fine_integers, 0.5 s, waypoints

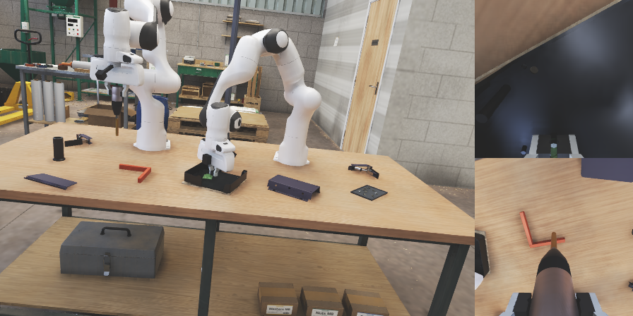R 499 -390 329, 0 0 -100, -24 -97 0, 37. L 419 -17 30, 0 1 -100, 74 67 0, 5. Camera 1781 46 527, -95 2 -30, -1 99 10
49930,-38994,32931,31175,-3737,29,3710,41852,-1743,2955,-12769,-28684,-74,506

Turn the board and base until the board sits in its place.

49931,-38999,33135,31148,-3748,84,2713,41854,-1944,2955,-9741,-29838,-48,551
